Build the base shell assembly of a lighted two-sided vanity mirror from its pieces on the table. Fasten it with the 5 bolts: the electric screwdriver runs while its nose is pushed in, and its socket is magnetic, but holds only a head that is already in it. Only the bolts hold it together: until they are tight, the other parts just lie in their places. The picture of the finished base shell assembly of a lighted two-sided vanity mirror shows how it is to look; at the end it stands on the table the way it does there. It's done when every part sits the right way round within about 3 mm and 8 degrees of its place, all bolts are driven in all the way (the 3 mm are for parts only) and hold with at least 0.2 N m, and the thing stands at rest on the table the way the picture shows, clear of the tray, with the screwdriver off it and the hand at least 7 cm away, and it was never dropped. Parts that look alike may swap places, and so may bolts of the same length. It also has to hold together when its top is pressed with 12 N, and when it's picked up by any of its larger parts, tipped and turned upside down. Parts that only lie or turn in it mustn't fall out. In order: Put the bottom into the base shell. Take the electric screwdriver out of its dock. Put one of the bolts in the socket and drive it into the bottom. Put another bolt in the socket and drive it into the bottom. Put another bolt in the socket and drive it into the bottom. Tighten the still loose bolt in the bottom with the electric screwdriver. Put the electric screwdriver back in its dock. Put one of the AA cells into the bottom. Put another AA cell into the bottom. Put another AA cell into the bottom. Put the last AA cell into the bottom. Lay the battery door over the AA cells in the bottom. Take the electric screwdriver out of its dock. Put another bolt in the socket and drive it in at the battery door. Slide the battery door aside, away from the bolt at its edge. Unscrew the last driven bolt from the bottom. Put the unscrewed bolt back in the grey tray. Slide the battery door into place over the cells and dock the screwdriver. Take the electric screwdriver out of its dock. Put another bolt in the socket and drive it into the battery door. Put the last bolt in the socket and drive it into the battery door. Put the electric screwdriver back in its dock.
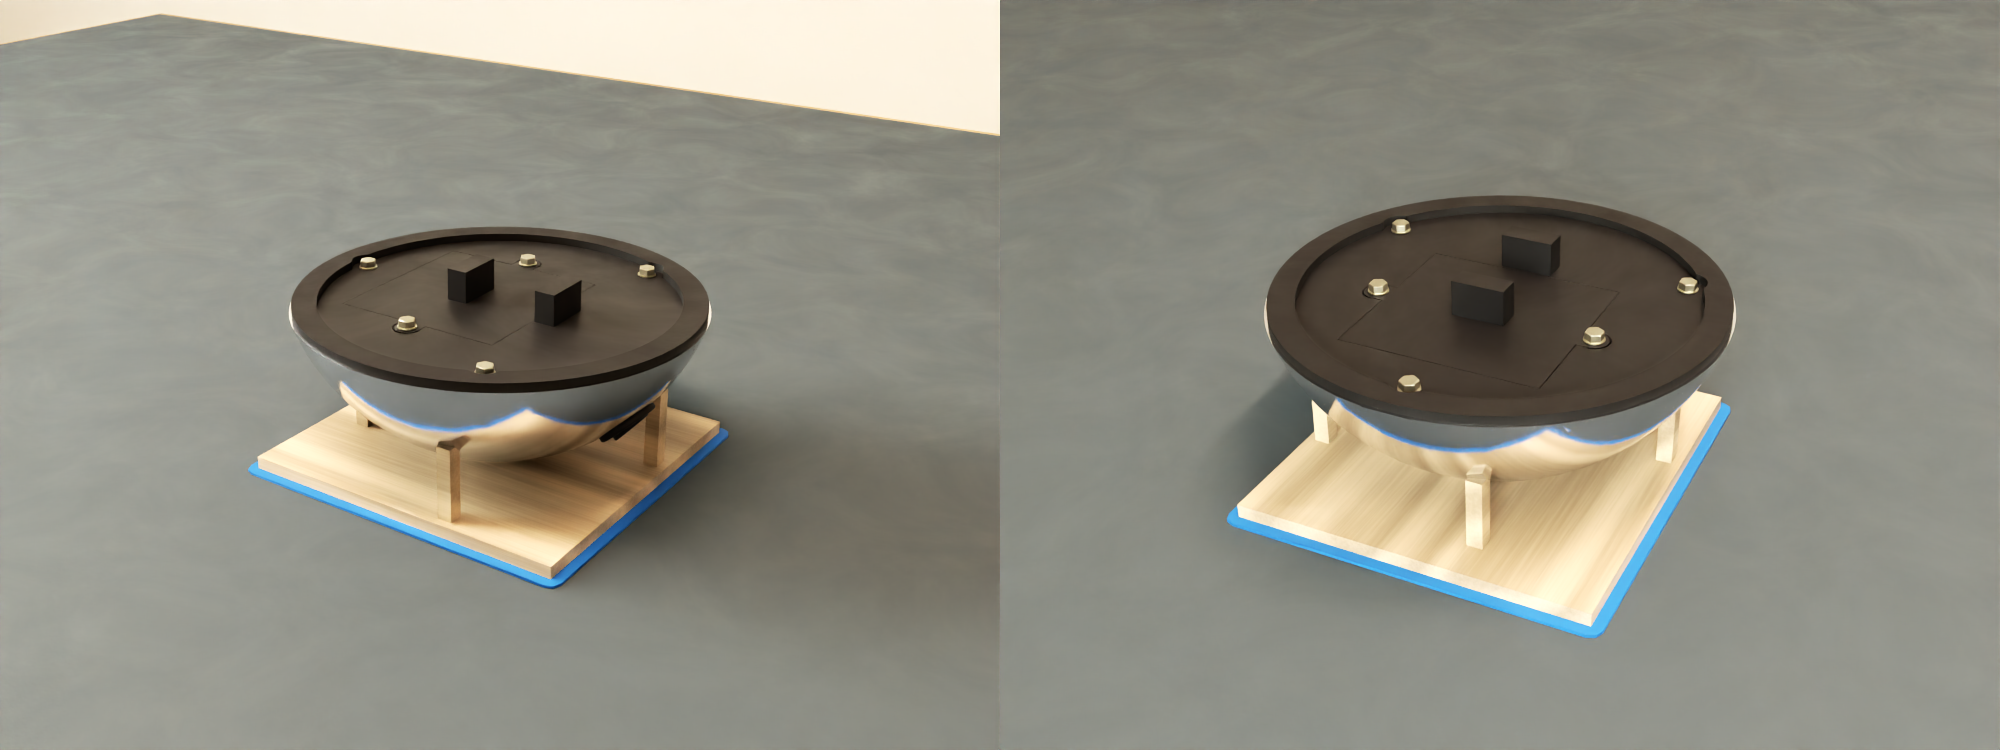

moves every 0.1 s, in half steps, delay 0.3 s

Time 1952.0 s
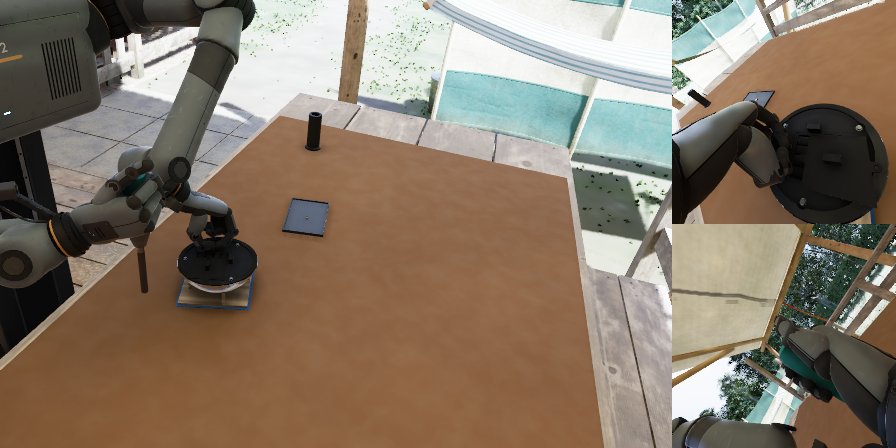C534 R445600420539467586587483453000t569594578i524536585m506525570r488522562e313623391 L454666461513599492425504434000t517462607i524448609m506456569r487460561e452561512

Lm500499498r500499499
Lr500499499
hold
R498498501
hold
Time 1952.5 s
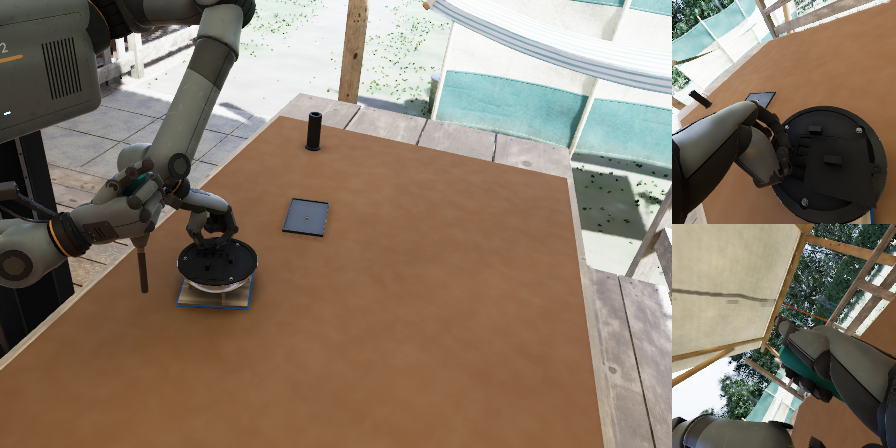C534 R445600420539467586587483453000t569594578i524536585m506525570r488522562e313623391 L454665461513599492425504434000t517462607i524449609m506455565r487458558e452560513

hold
R501498502
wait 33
Lt502496498
hold
hold
hold
hold
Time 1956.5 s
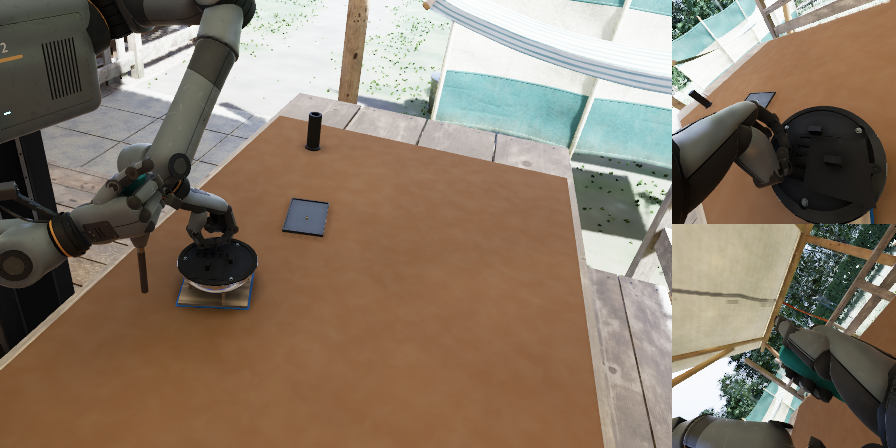C534 R445600420539467586587483453000t569594578i524536585m506525570r488522562e313623391 L454665461513599492425504434000t517462607i524449609m506455565r487458558e452560513

L499496503
L500490506
L501484508
L499480509
L497480510
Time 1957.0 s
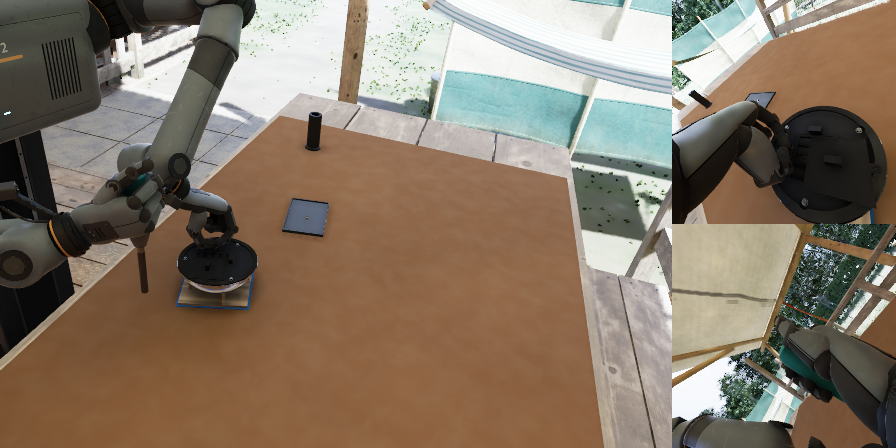C534 R445600420539467586587483453000t569594578i524536585m506525570r488522562e313623391 L454664461513599492425504434000t518462607i524449609m506455565r487458558e452559513

L499480509
L499482509
hold
hold
hold
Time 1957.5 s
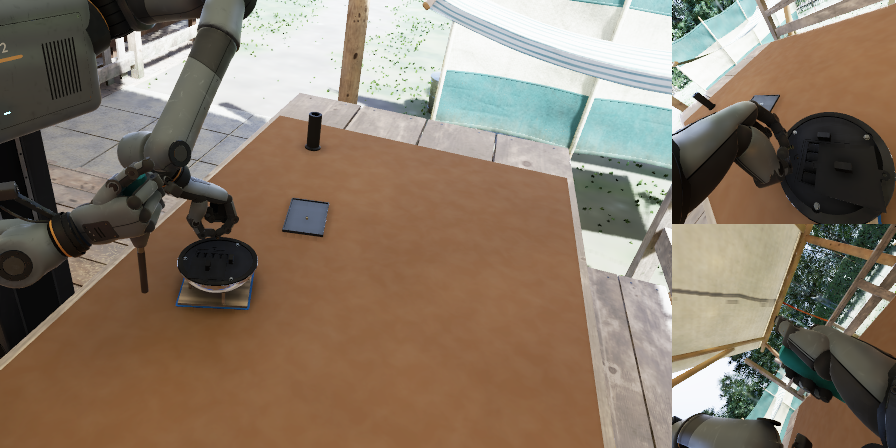C534 R445600420539467586587483453000t569594578i524536585m506525570r488522562e313623391 L454660464513599492425504434000t518462607i524449609m506455565r487458558e452556516

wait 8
Lt500496498
hold
hold
hold
hold
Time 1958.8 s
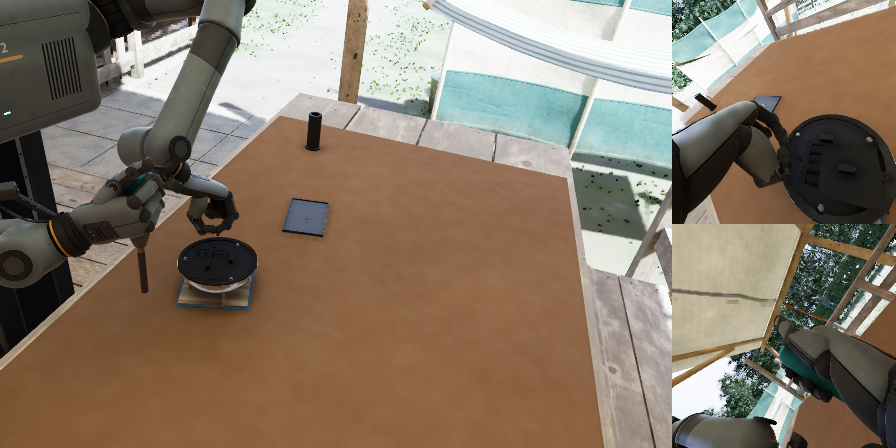C534 R445600420539467586587483453000t569594578i524536585m506525570r488522562e313623391 L454659464513599492425504434000t518461607i524449609m506455565r487458558e452555517

hold
hold
hold
hold
Lt501496498
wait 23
Li500503499
hold
hold
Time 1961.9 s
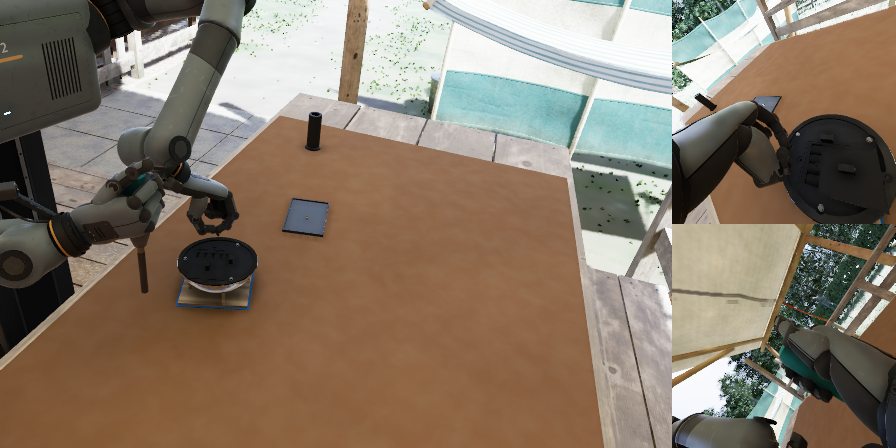C534 R445600420539467586587483453000t569594578i524536585m506525570r488522562e313623391 L454659464513599492425504434000t517461607i524449609m506455565r487458558e452555517

Li500504498
hold
Li500504498
hold
hold
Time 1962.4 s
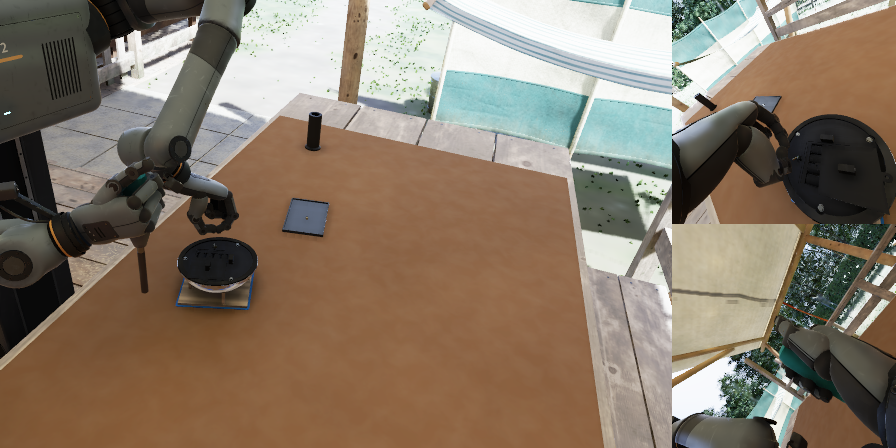C534 R445600420539467586587483453000t569594578i524536585m506525570r488522562e313623391 L454659464513599492425504434000t517460607i524450609m506455565r487458558e452555517

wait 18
L500494500
L503478501500498500500
L505466502498496501500
L504470501494486502500
L503480501491476503500
L503484501489470504500
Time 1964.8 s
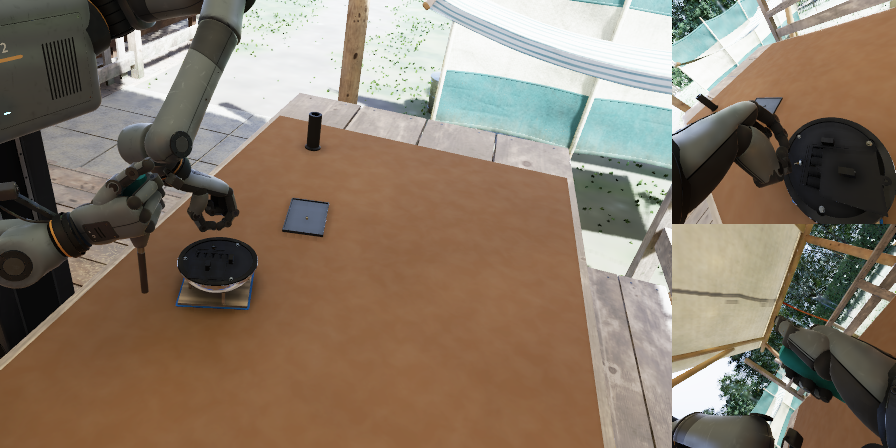C534 R445600420539467586587483453000t569594578i524536585m506525570r488522562e313623391 L455655464513599492426504433000t517460607i524450609m506455565r487458558e452553519

L503482503489468504500
L502482506489466504500
L501482504489464504500
L501484504489462504500
L499486504491462503500
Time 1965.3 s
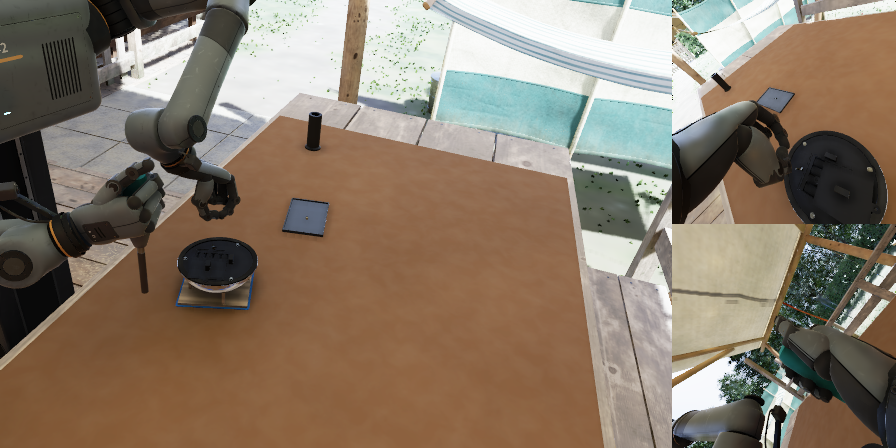C534 R445600420540467586587483453000t569594578i524536585m506525570r488522562e313623391 L456650465512598486444495417000t517460607i524450609m506455565r487458558e453552522

L498486507491464503500
L498486507491464503500
L498486507492464503500
L498486507492464503500
L498488505492462503500
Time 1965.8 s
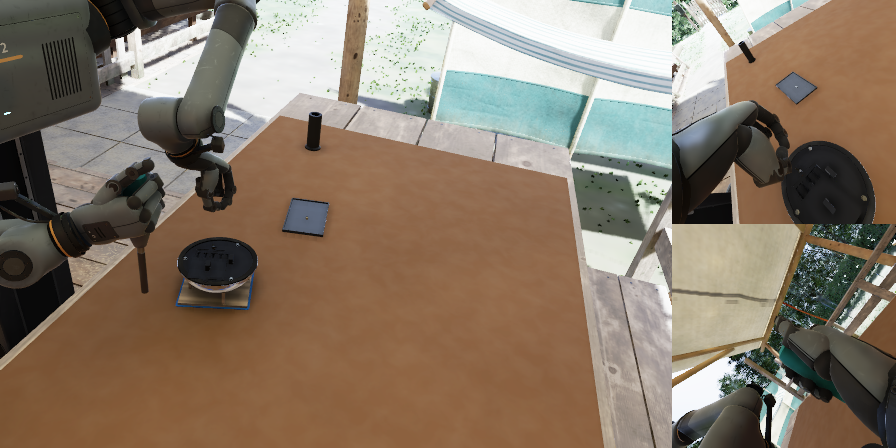C534 R445600420540467586587483453000t569594578i524536585m506525570r488522562e313623391 L457645466515597481476485404000t517460607i524450609m506455565r487458558e455553527

L498488507494462502500
L496488508494462502500e501496510
L494488508495462504500
L496488506497464503500
L496488506497462503500
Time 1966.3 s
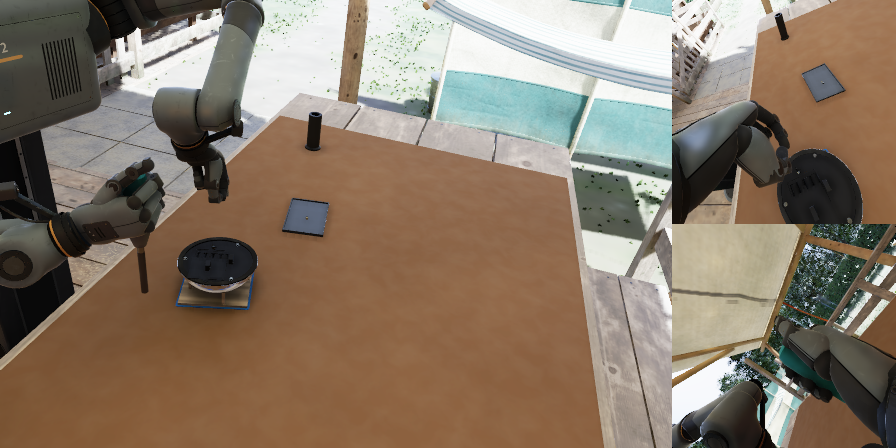C534 R445600420540467586587483453000t569594578i524536585m506525570r488522562e313623391 L458642468520596481512479403000t517460607i524450609m506455565r487458558e456554531

L498488505497462503500
L498488505497462503500
L498488505499462503500
L499488504499464503500
L499488503501464504500
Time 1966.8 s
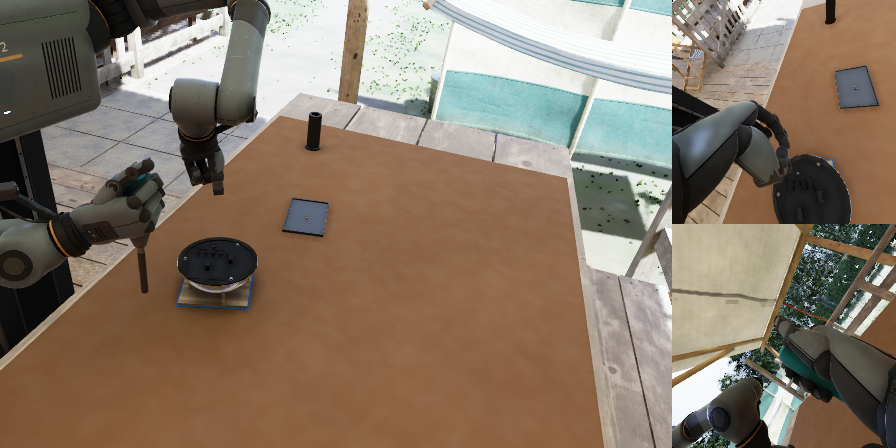C534 R445600420540467586587483453000t569594578i524536585m506525570r488522562e313623391 L457639471524596486546476414000t517460607i524450609m506455565r487458558e456554534

L499488503501462504500
L499490503501462504500
L499488503501462504500
L498488501501462504500
L498490501503464503500e498498507
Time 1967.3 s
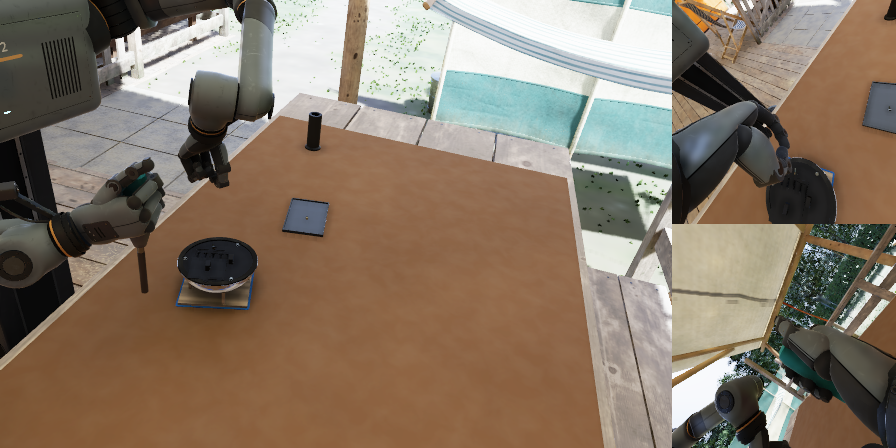C534 R445600420540467586587483453000t569594578i524536585m506525570r488522562e313623391 L457636473525597495573478436000t517460607i524450609m506455565r487458558e457555536

L498490501504462505500
L500488500504462505500
L500490500505462507500
L500490500505464507500
L500490500506464506500
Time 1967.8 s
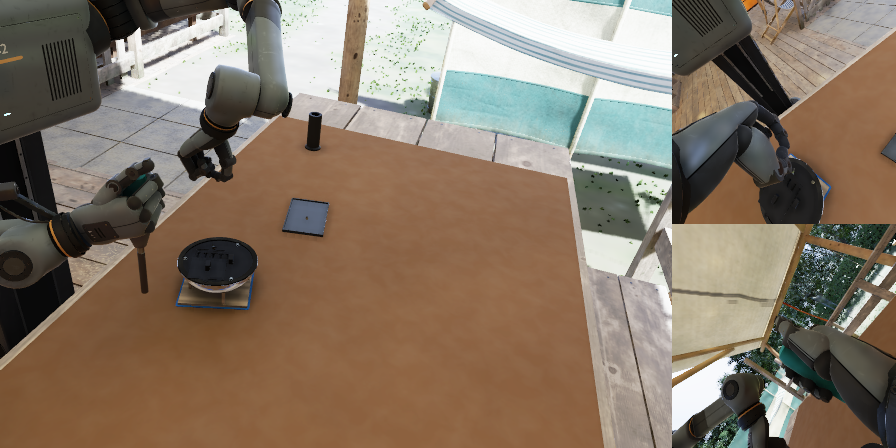C534 R445600420540467586587483453000t569594578i524536585m506525570r488522562e313624391 L456633475521598506592482465000t517460607i524450609m506455565r487458558e457555539

L500490500506464506500
L499490498506464506500
L499490498507464508500
L502492499507464508500
L504492499509464507500
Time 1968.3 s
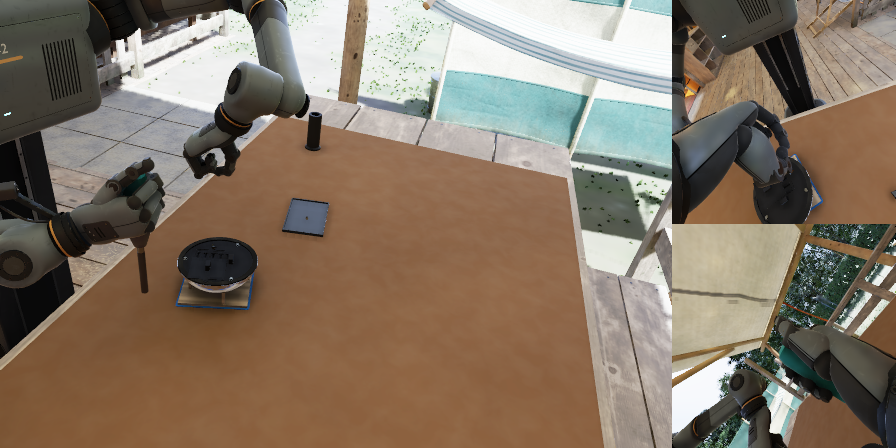C534 R445600420540467586587483453000t569594578i524536585m506525570r488522562e313624391 L455630475511598517599489498000t517460607i524450609m506455565r487458558e457557541

L503492497510464509500e500498506
L503492497508464510500
L503490497508464510500
L503492497510466511500
L505492496510466511500
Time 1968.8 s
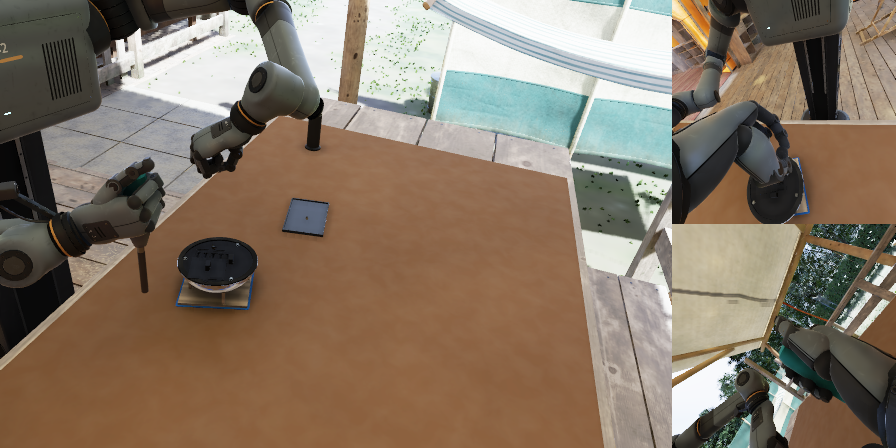C534 R445600420539467586587483453000t569594578i524536585m506525570r488522562e313623391 L455628475496596526595496532000t517460607i524450609m506455565r487458558e458558543

L507492495510466511500
L507492495510466511500
L507492495511466513500
L511492494511466513500
L516494492511466513500
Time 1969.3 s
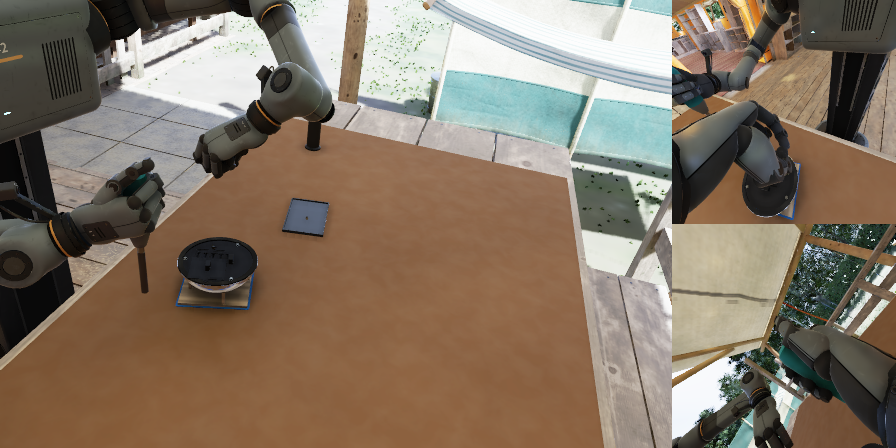C534 R445600420540467586587483453000t569594578i524536585m506525570r488522562e313623391 L455625475476592530580501560000t517460607i524450609m506455565r487458558e458559545

L519494493512466515500
L521494493510468516500
L521494493510468516500
L520494495512468517500
L520494495512468517500
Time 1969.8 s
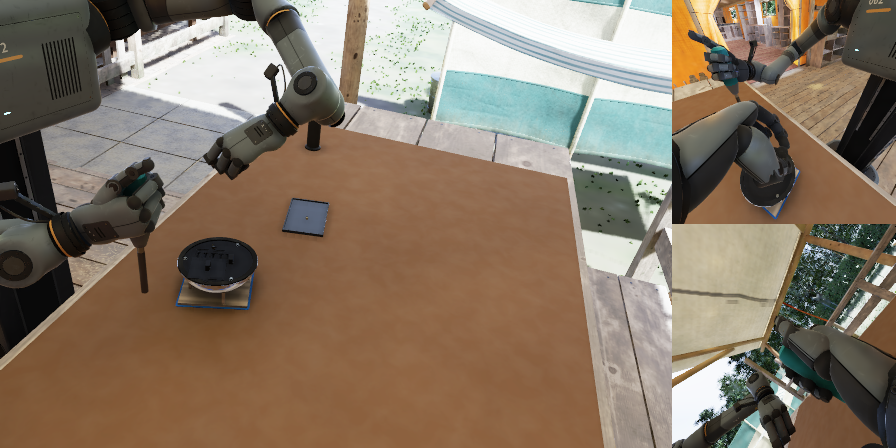C534 R445600420540467586587483453000t569594578i524536585m506525570r488522562e313623391 L458622472452583528554502584000t517460607i524450609m506455565r487458558e459562547

L520494495510468517500
L522494496511468519500
L520494497511470519500
L517496500511470519500
L517496500511470519500e498502513
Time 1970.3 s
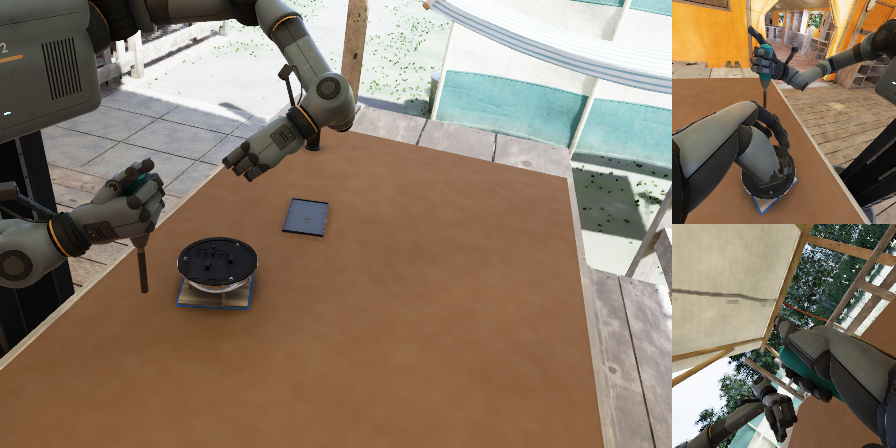C534 R445600420540467586587483453000t569594578i524536585m506525570r488522562e313623391 L462620470434572520529500596000t517460607i524450609m506455565r487458558e459564549

L516496503512472521500
L511496502510472522500
L508498504509474520500
L504498505508478516500
L501500504507482514500
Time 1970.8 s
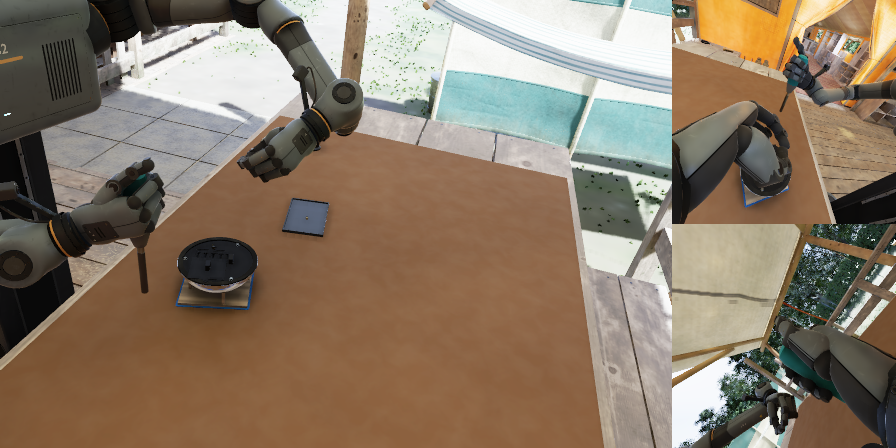C534 R445600420540467586587483453000t569594578i524536585m506525570r488522562e313624391 L466618469418556507502492600000t517460607i524450609m506455565r487458558e459566552

L497500503505486513500
L495498504503490509500
L491498505502494506500
L495498504501496502500
L497500503
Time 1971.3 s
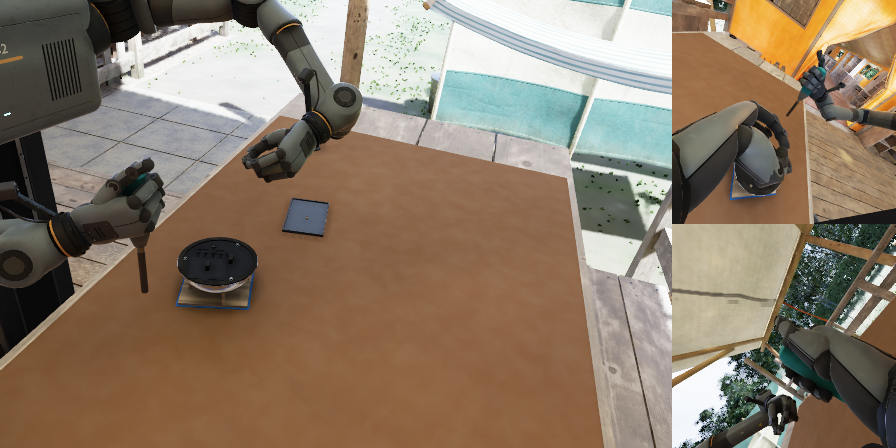C534 R445600420539467586587483453000t569594578i524536585m506525570r488522562e313624391 L466617469410543494486484598000t517460607i524450609m506455565r487458558e458567558

hold
L500500500
hold
hold
hold
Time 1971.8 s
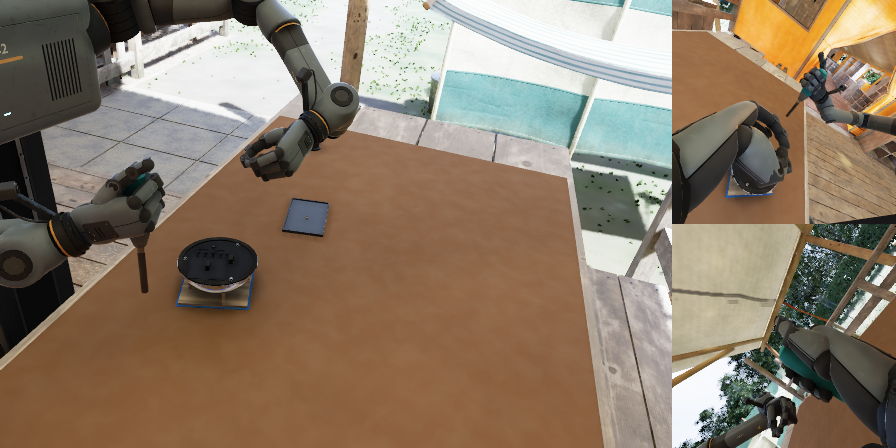C534 R445600420539467586587483453000t569594578i524536585m506525570r488522562e313624391 L465617470410542492484484597000t517460607i524450609m506455565r487458558e458567560

R498490507497500499500
R498478518497498497500
R496470536493498492500
R493470551490496489500
R491470569488496485500
R488470581486496484500
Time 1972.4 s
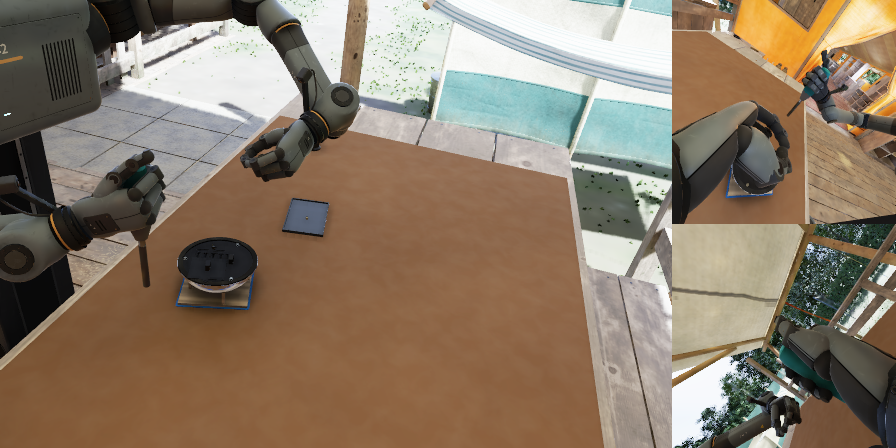C534 R444597422538467586587481454000t569594578i524536585m506525570r488522562e314624391 L465617469410542493485484597000t517460607i524450609m506455565r487458558e458567559

R488472591485494482500
R489472595485494482500
R490476597485494482500
R490480597485494482500
R490482597484494480500
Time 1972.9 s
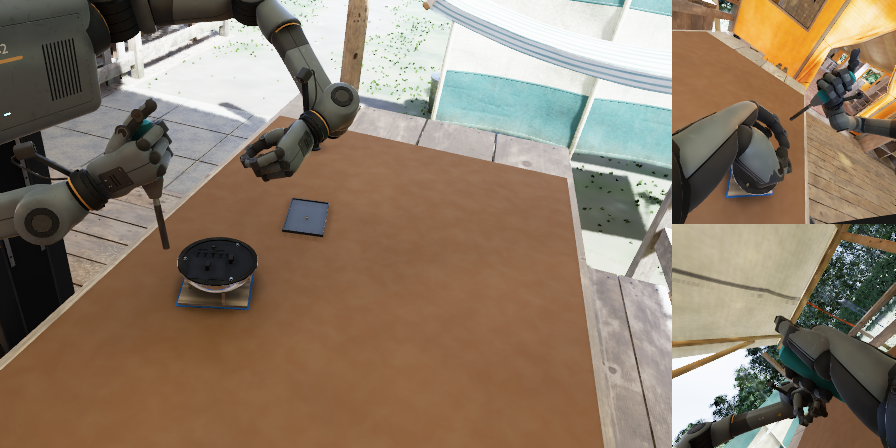C534 R441588446529472592584461462000t569594578i524536585m506525570r488522562e320633397 L465617470410542493485484597000t517460607i524450609m506455565r487458558e458567559

R490482597484494480500
R491484599485494482500
R491486601485494482500
R493486600483494481500
R494488596483494481500
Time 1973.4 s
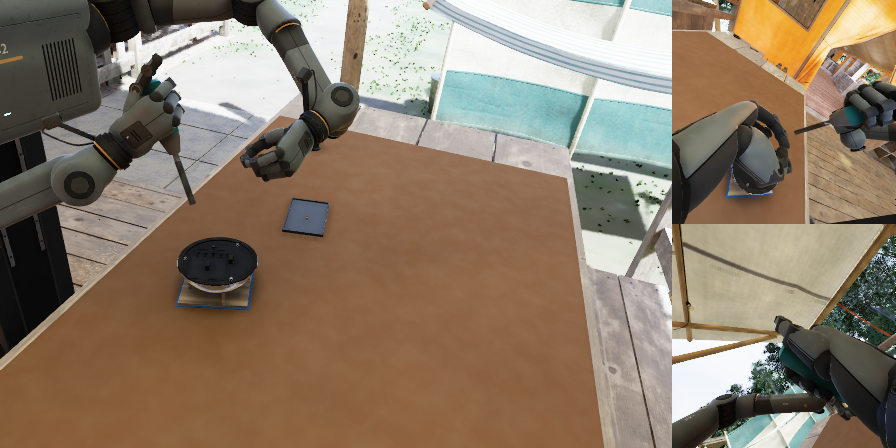C534 R437583473519479596577442472000t569594578i524536585m506525570r488522562e331641405 L465617470410542493485484597000t517460607i524450609m506455565r487458558e458567559

R495492587485494482500
R496496578486494484500
R499498568486496486500
R502502554488496485500
R506506540490496489500
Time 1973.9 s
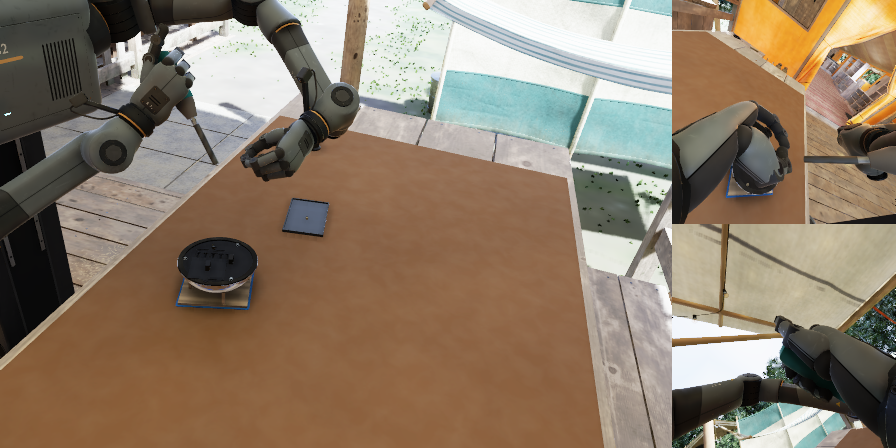C534 R435581496512488598567428483000t569594578i524536585m506525570r488522562e343644411 L465617470410542493485484597000t517460607i524450609m506455565r487458558e458567559

R510510522491498493500
R508508510
hold
R500500500
hold
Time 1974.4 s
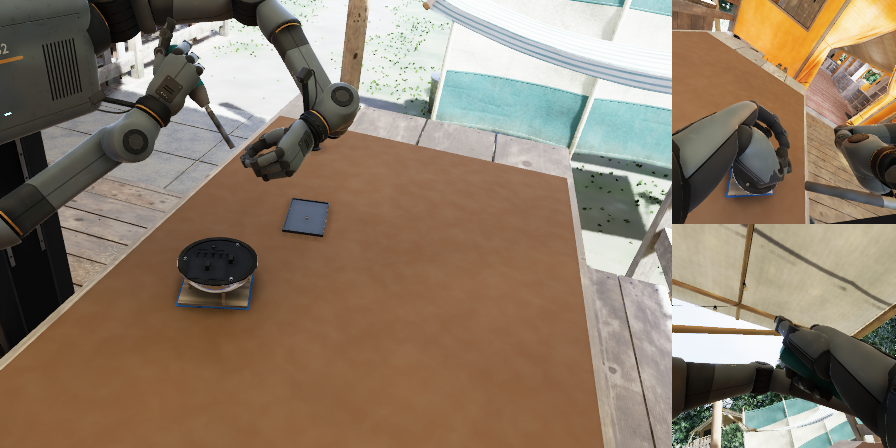C534 R436583508508494599560420491000t569594578i524536585m506525570r488522562e353644414 L465617470410542493485484597000t517460607i524450609m506455565r487458558e458567559

R500500500497500499500
hold
hold
hold
hold
hold
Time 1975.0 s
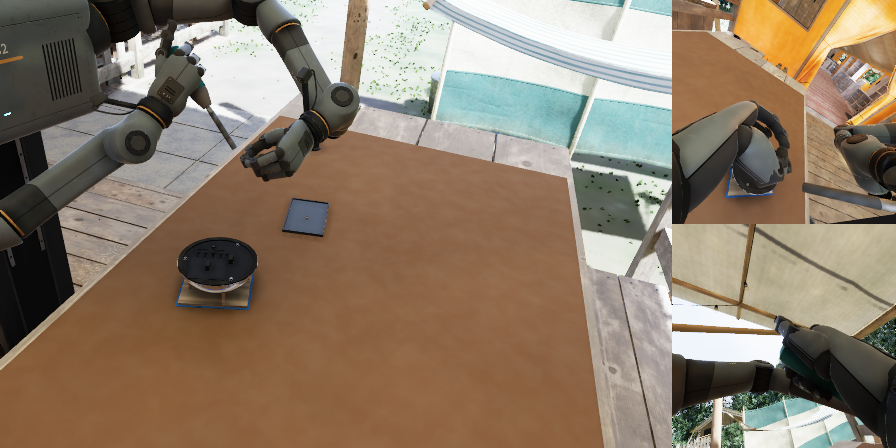C534 R436583508508495600559420491000t569594578i524536585m506525570r488522562e353643414 L465617470410542493485484597000t517460607i524450609m506455565r487458558e458567559

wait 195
R497498499
R499496492501500502500
R500494481505502507500
R501494461507504513500
R501496442510504516500
R503504425510504516500
R505508413510506517500
R505512407510506517500
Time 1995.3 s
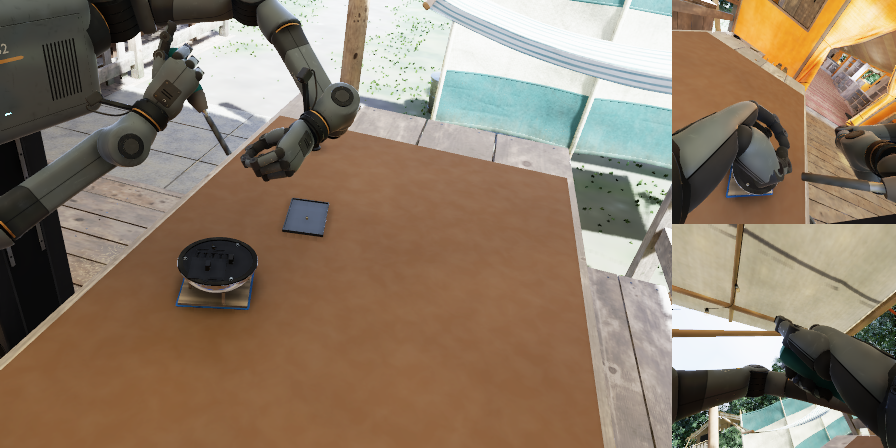C534 R437582500511490599566426485000t569594578i524536585m506525570r488522562e348644412 L465617470410542492484484597000t517460607i524450609m506455565r487458558e458567559

R504512405510504517500
R506512404512504517500
R508512404512506517500
R509516401510506516500
R507518402510506516500
